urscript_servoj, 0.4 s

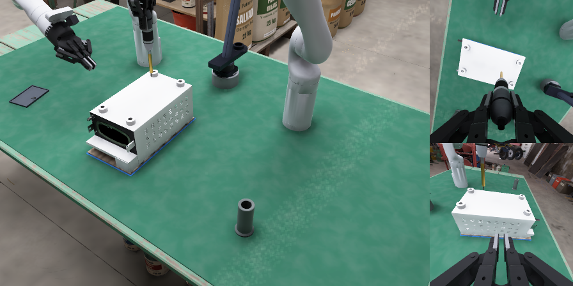R joints -64 58 -64 116 -14 45 120, 414 -224 192, 0 88 -48, 99 7 13, 8. L joints 26 25 -44 72 17 89 3, 339 -29 359, 1 0 -100, -94 -34 -1, 29. Camera 1077 749 826, -61 -45 -65, -60 80 1
servoj([-1.1250, 1.0131, -1.1143, 2.0218, -0.2524, 0.7866, 2.1022]) # right
rq_move(231) # right
servoj([0.4460, 0.4303, -0.7634, 1.2650, 0.3023, 1.5516, 0.0542]) # left
rq_move(167) # left

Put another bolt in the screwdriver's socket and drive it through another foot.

servoj([-1.0954, 0.8307, -1.0114, 1.8653, -0.0573, 0.9371, 2.1050]) # right
rq_move(228) # right
servoj([0.3476, 0.2567, -0.8032, 1.5393, 0.1919, 1.4236, 0.0597]) # left
rq_move(255) # left
